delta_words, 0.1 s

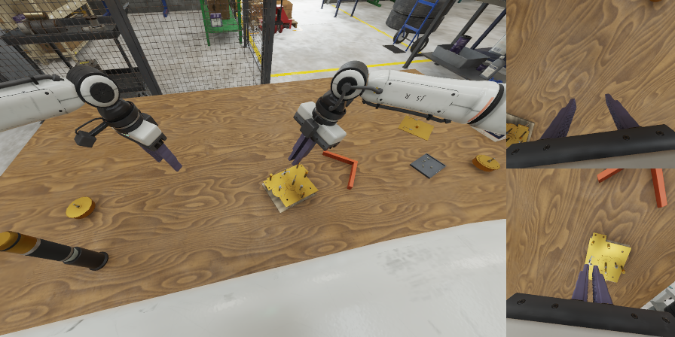R 133 429 349, -24 97 0, 51 13 -85, 9. L -267 426 336, 10 99 10, -87 4 49, 70. Base. Head -12 54. Camera 551, 0 81 59, 100 0 0

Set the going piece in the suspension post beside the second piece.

R right 8 up 11 near 3 tipaway 3 ccw 17 tipright 3 open 1 L left 47 down 5 near 15 tipaway 2 cw 3 tipright 1 close 40 B500500500
